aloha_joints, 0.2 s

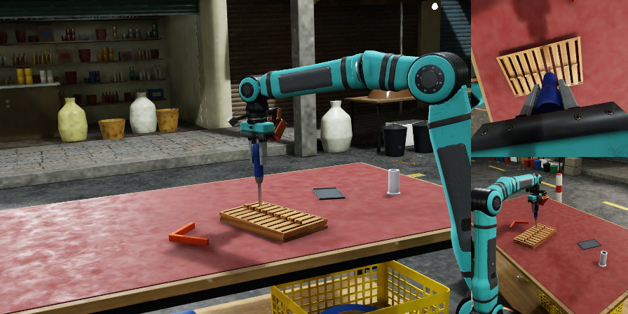R joints -20 9 88 0 82 103, 711 241 208, 0 1 -100, 99 12 0, 35. Base. Camera -666 1140 532, 85 -50 -19, -52 -85 -5
[-0.355, 0.160, 1.539, -0.001, 1.432, 1.804, 0.32, 0.000, 0.000, 0.000]

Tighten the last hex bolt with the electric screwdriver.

[-0.269, 0.138, 1.553, -0.001, 1.440, 1.718, 0.23, 0.000, 0.000, 0.000]
